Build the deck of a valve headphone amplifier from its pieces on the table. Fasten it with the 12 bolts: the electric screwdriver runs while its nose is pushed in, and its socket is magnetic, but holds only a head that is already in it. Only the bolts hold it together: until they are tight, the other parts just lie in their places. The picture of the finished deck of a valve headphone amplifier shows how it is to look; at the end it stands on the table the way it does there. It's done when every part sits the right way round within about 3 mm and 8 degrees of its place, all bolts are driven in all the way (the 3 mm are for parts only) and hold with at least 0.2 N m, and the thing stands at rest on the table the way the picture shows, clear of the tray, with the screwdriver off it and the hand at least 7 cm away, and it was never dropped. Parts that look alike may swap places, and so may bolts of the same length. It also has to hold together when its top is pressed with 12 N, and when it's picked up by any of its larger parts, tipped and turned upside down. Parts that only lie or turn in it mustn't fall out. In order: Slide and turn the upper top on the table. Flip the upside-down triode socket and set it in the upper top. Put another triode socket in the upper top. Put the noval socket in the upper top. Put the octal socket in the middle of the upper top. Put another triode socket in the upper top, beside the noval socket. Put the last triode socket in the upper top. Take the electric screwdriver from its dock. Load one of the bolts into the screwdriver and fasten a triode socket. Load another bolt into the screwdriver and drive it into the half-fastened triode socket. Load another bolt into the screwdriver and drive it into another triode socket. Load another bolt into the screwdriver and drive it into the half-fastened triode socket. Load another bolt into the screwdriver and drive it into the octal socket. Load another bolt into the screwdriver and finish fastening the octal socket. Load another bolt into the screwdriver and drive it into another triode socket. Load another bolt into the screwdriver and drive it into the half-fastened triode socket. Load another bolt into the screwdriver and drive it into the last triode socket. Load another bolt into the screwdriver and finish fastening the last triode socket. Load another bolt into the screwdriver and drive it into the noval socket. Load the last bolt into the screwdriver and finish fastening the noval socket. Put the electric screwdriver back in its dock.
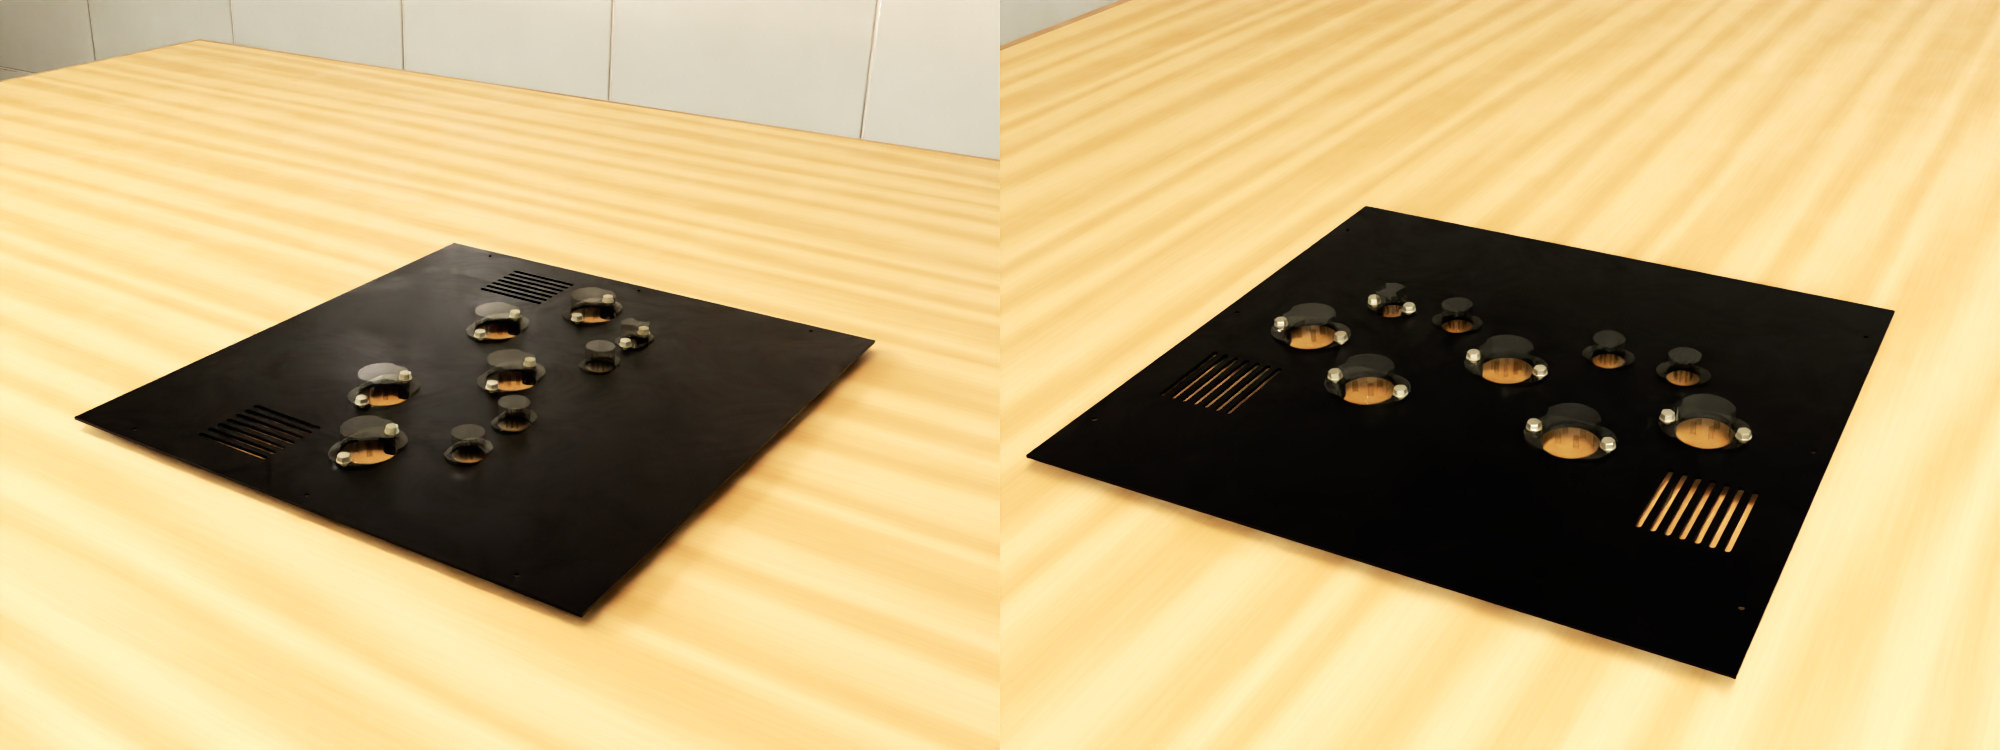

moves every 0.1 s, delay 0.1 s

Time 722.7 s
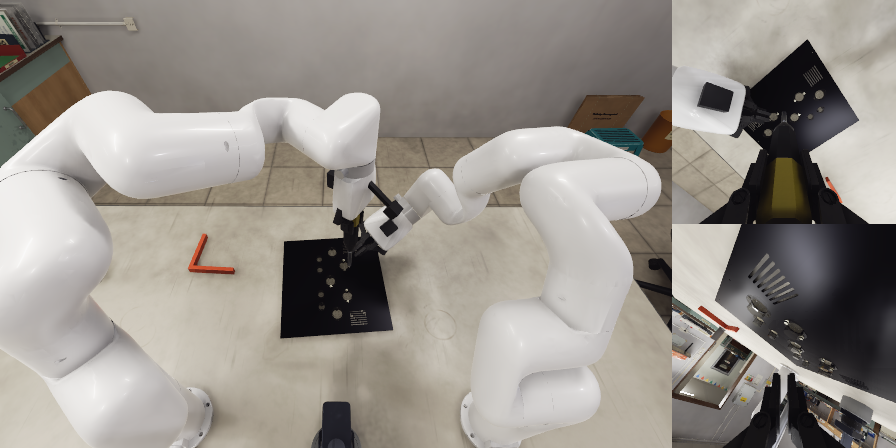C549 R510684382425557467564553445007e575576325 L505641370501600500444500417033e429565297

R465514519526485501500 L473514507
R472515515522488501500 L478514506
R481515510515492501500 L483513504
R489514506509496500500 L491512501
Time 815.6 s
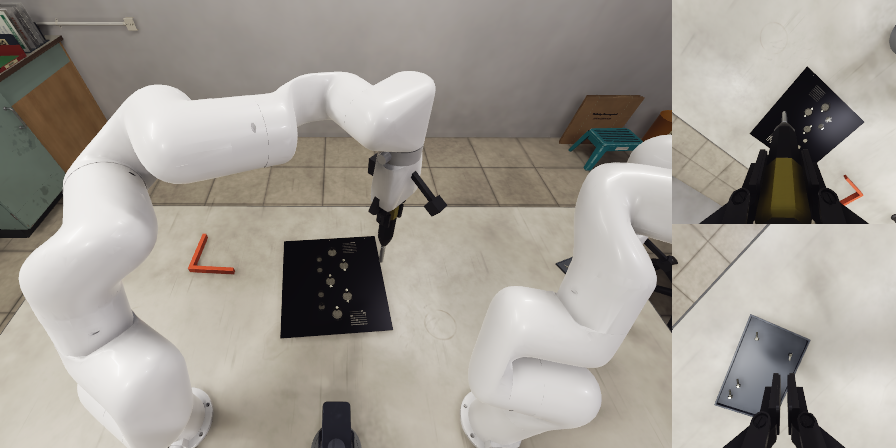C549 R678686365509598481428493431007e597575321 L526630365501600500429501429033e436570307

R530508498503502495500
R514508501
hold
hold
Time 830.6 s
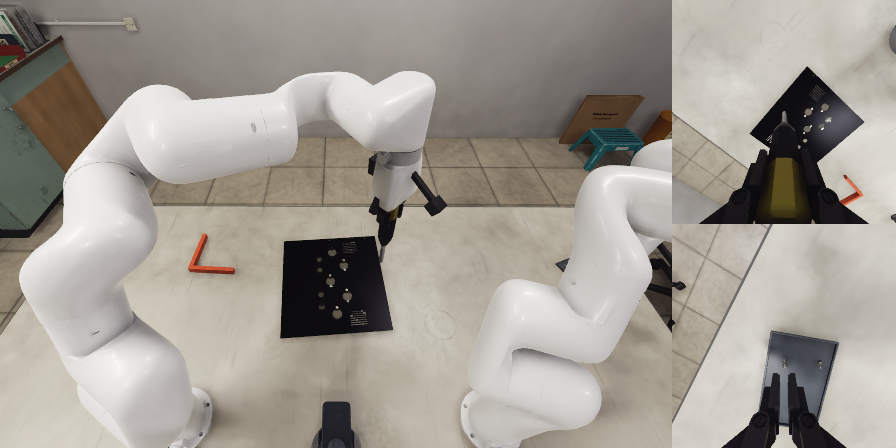C549 R686689368507599488414500449008e602580325 L526630365501600500429501429033e437570307

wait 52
R502504497500498500500
R505510493500495500500
R506516490500493500500
R506518491500492500500
R504516494501494500500
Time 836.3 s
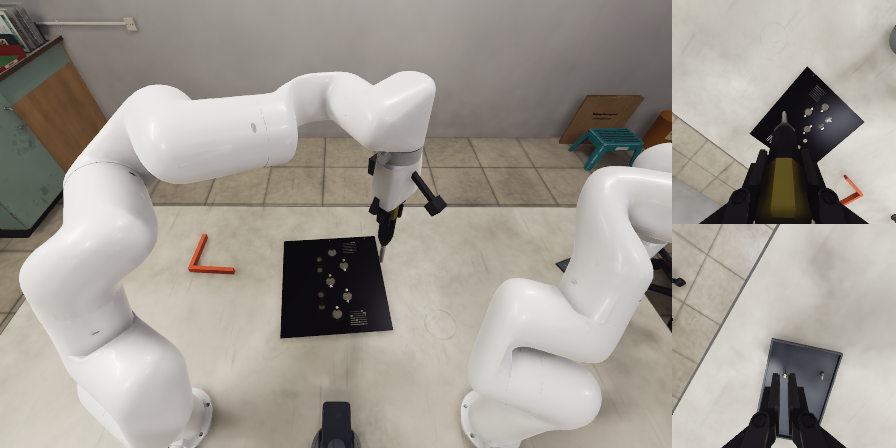C549 R688692365508599488417500444008e603581325 L526630365501600500429501429033e437570307

R503513496
R502509499
R499509501
R499506498
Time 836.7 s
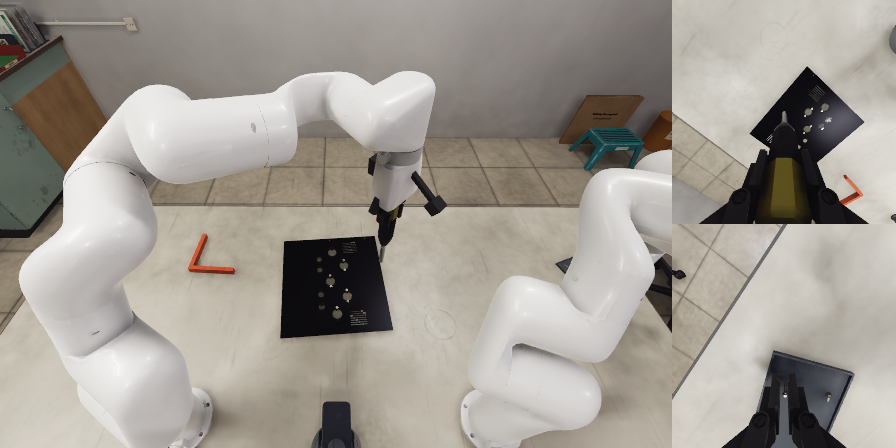C549 R689697364508599489420500440008e605582326 L526630365501600500429501429033e437570307

hold
hold
hold
hold
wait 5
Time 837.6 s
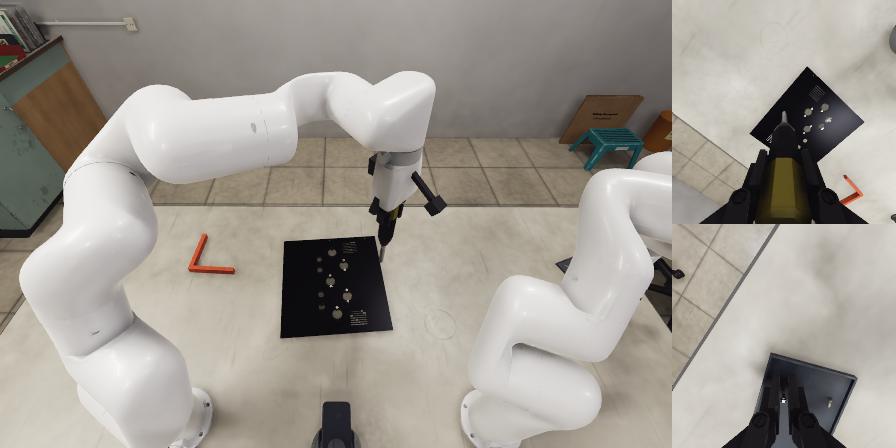C549 R689699363508599489420500440008e605583327 L526630365501600500429501429033e437570307

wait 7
R500501501
R500502501
R500503501
hold
R500500500
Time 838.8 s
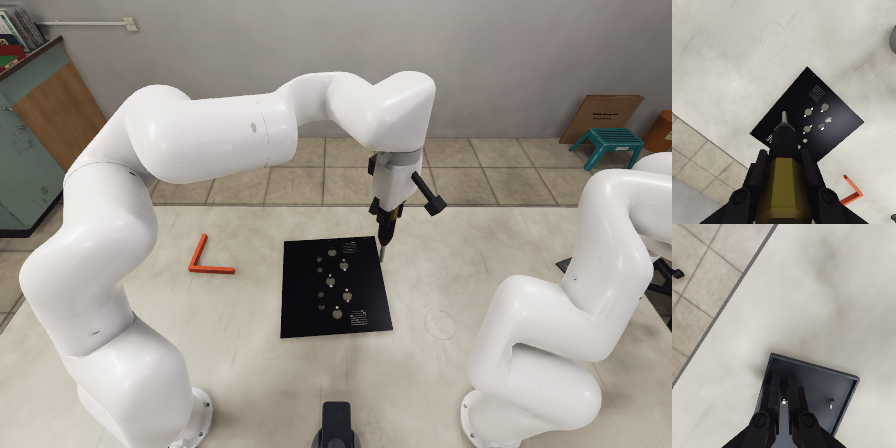C549 R689700364508599489420500440008e606583327 L526630365501600500429501429033e437570307

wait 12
R500500500500500500492
hold
hold
hold
hold
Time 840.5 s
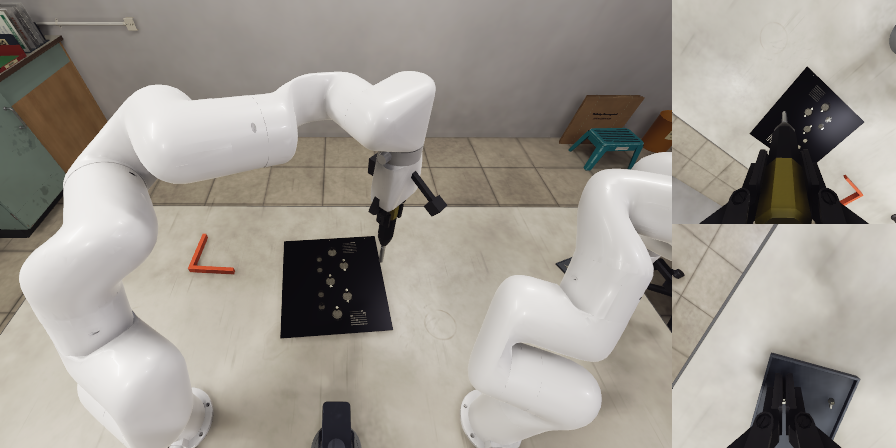C549 R689700364508599489420500440002e606583327 L526630365501600500429501429033e437570307

hold
hold
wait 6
R500499500 L500498500
R500491500 L500495500
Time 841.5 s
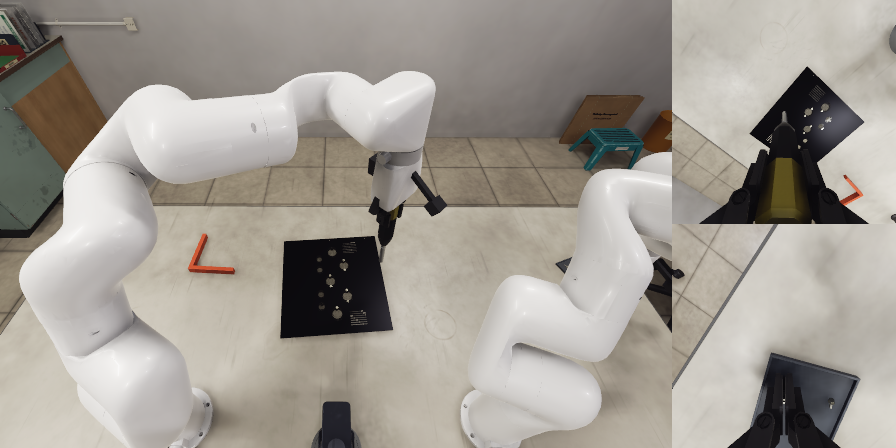C549 R689700364508599489420500440002e606583327 L526630365501600500429501429033e437570307

R500481500 L499492499
R501469500499497502500 L499493499
R497464500497494506500
R483463503497492510500
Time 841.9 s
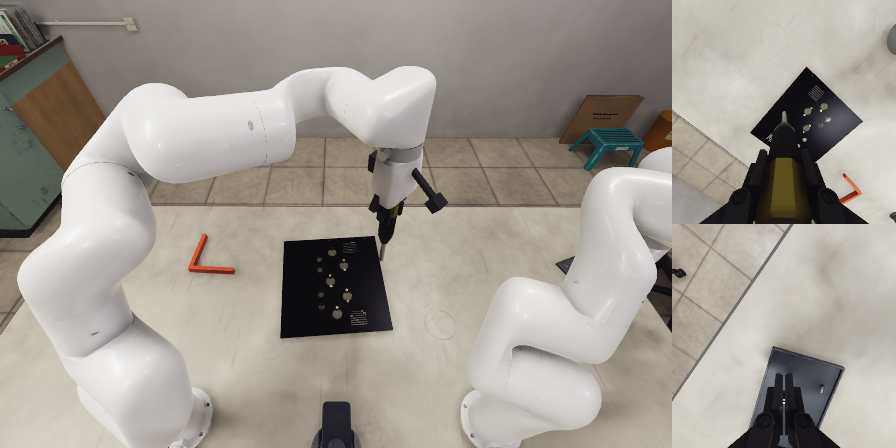C549 R689691363507599489422498438002e604580325 L526628365501600500429501429033e436570306

R466468504496490513500
R451481505496489514500
R446488506497488514500
R443493506497488515500
